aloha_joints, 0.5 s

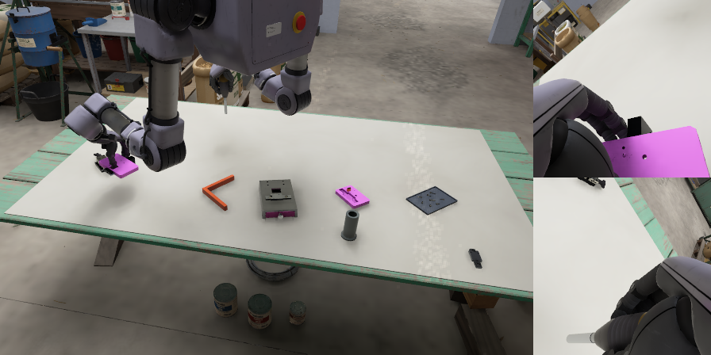R joints -4 1 122 9 -88 -43, 420 -270 231, 5 -29 -95, 77 62 -15, 26, tips 15 26 124, 22 67 125, 5 66 125, -12 60 122, -31 61 109. L joints 2 5 97 37 -81 -61, 436 203 116, 0 0 -100, -48 88 0, 45, tips 14 -15 124, 23 -71 125, 5 -79 125, -12 -43 56, -28 -40 51. Torso joints 605. Base. Camera -652 698 827, 54 -61 -58, -75 -67 1
[0.041, 0.080, 1.687, 0.643, -1.407, -1.063, 0.47, 0.014, -0.015, 0.124, 0.023, -0.071, 0.125, 0.005, -0.079, 0.125, -0.012, -0.043, 0.056, -0.028, -0.040, 0.051, -0.062, 0.013, 2.134, 0.151, -1.534, -0.744, 0.27, 0.015, 0.026, 0.124, 0.022, 0.067, 0.125, 0.005, 0.066, 0.125, -0.012, 0.060, 0.122, -0.031, 0.061, 0.109, 0.605, 0.000, 0.000, 0.000]

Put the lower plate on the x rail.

[0.045, 0.075, 1.690, 0.635, -1.415, -1.059, 0.32, 0.019, -0.058, 0.109, 0.021, -0.048, 0.118, 0.005, -0.060, 0.120, -0.012, -0.042, 0.056, -0.027, -0.040, 0.051, -0.061, 0.018, 2.136, 0.156, -1.533, -0.741, 0.12, 0.020, 0.063, 0.109, 0.020, 0.040, 0.115, 0.005, 0.054, 0.120, -0.013, 0.061, 0.122, -0.031, 0.062, 0.109, 0.606, 0.002, -0.016, 0.044]
